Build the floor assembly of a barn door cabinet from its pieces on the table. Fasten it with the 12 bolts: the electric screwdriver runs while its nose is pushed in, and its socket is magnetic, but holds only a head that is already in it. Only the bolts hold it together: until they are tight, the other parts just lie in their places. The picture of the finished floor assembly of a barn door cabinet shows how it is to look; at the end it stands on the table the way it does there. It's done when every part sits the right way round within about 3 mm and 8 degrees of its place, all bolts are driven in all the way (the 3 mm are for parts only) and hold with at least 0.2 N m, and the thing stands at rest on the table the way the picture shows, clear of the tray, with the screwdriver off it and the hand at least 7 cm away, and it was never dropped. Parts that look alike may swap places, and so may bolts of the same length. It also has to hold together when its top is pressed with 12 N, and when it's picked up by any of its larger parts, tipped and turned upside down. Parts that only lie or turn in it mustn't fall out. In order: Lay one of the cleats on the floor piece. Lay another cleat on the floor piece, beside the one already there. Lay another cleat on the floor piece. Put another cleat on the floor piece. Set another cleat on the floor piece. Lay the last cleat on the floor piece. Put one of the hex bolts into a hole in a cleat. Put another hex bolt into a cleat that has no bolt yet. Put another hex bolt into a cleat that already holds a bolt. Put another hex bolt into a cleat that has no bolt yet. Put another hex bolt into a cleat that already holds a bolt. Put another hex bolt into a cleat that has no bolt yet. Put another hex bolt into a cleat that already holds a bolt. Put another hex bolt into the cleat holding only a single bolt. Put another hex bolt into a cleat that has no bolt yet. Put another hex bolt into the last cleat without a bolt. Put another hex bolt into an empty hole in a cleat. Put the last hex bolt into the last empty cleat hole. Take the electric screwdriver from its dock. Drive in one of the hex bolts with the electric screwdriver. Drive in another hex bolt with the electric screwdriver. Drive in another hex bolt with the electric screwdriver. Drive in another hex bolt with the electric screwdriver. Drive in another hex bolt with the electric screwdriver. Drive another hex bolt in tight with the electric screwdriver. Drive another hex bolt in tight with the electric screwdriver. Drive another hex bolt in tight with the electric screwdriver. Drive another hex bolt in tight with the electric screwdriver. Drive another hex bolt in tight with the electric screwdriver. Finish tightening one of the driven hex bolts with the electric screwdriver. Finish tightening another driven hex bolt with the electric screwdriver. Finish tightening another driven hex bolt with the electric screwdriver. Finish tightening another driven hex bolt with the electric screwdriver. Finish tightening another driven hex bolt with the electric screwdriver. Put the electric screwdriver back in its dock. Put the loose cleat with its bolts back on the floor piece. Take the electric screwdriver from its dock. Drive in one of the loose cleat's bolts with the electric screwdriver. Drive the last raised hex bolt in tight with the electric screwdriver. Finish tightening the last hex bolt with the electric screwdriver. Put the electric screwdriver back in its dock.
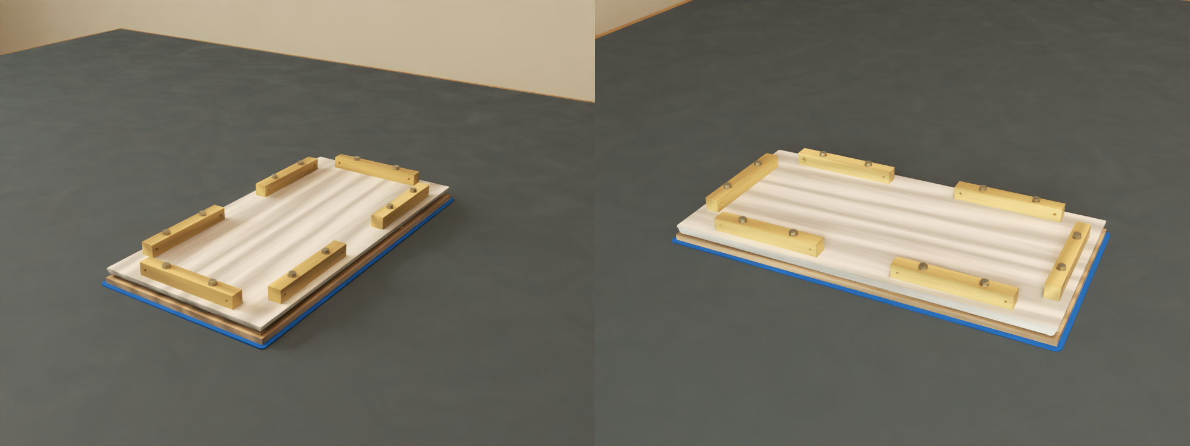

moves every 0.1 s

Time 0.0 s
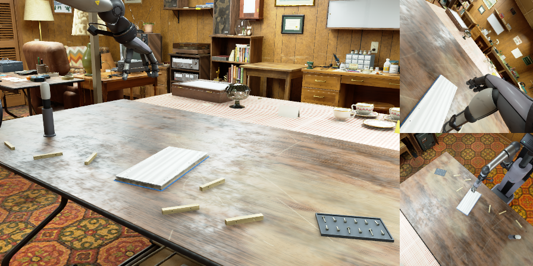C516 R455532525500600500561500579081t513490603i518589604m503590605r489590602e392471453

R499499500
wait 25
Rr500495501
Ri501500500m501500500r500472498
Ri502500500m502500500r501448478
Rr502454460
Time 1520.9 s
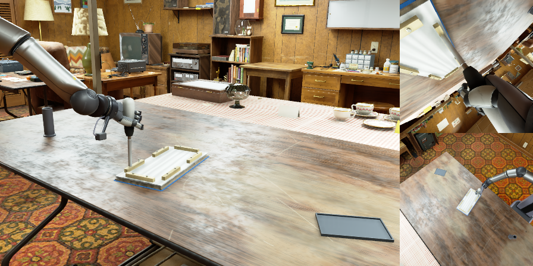C516 R462565521596520519475536590000t530555586i516530560m505529562r492526560e368498491

hold
hold
hold
hold
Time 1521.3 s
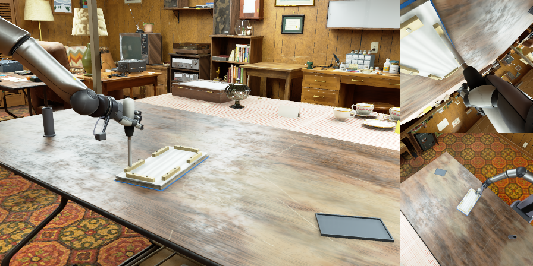C516 R462565521596520519475536590000t530555586i517530560m505529562r492526560e368498491

hold
hold
Rt498507495
hold
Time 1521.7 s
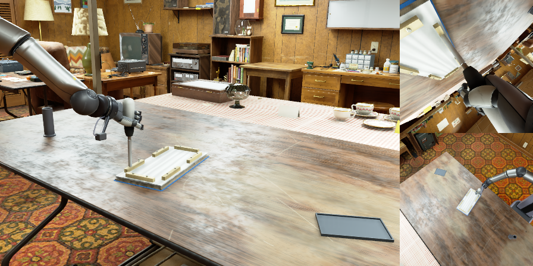C516 R462565521596520519475536590000t530555586i517530560m505529562r492526560e368498491

hold
hold
Rm500507479
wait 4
R499500500
R499498500
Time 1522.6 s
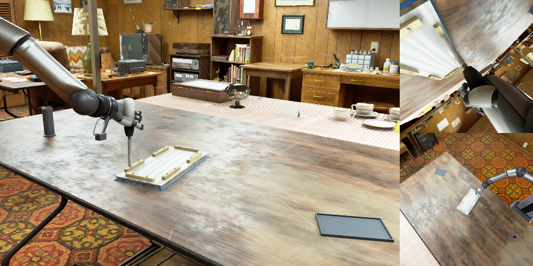C516 R462565521596520519475536590000t530555585i517530560m504529562r492526560e368498490

R499495500
R499491502
R501487507
R504483514t498506496
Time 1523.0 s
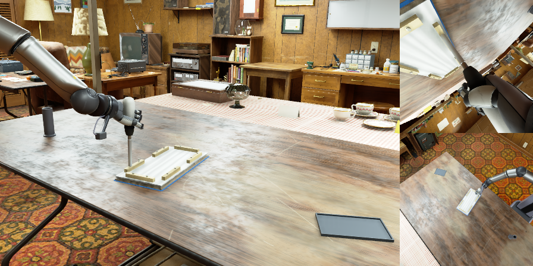C516 R462564521596520519475536590000t530555585i517530560m504529562r492526560e368497491

R507483522
R509488526
R509493525m501507479
R507496520
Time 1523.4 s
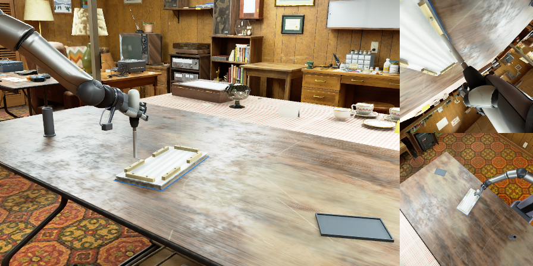C516 R465560528596519519475536590000t530555585i517530560m504529562r492526560e369496495

hold
R500498506
hold
hold
